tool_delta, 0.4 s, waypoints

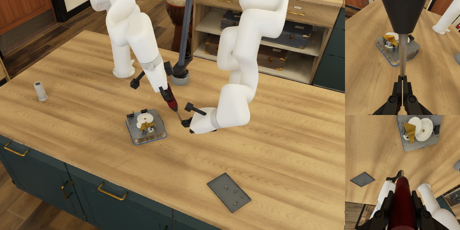R -21 689 882, 32 94 12, -10 -9 99, 36. L 66 869 896, -70 58 43, 35 -25 90, 2. Camera 1739, 0 68 74, 100 0 0

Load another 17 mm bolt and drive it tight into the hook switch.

R500500500500499500484 L500500500500500500515
